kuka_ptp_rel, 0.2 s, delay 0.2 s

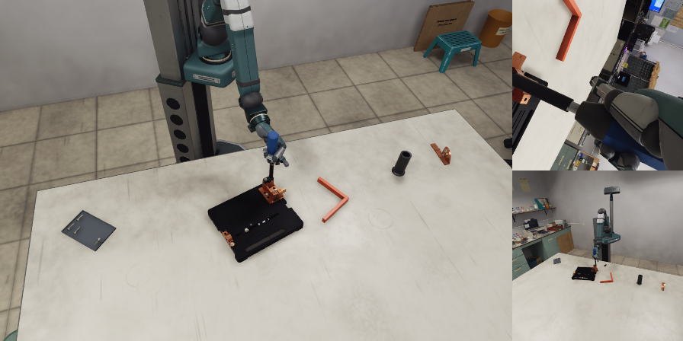R joints 51 33 126 -49 -74, 410 -478 180, -1 -91 -41, 100 -1 1, 0, tips 65 96 79, 21 33 81, 5 27 67. Torso joints 606. Base. Camera 589 -1201 1047, -18 62 -76, 96 29 0

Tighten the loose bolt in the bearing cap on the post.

PTP_REL {A1 0.03, A2 -0.66, A3 0.14, A4 0.51, A5 -0.01}
GRIP(0.2)
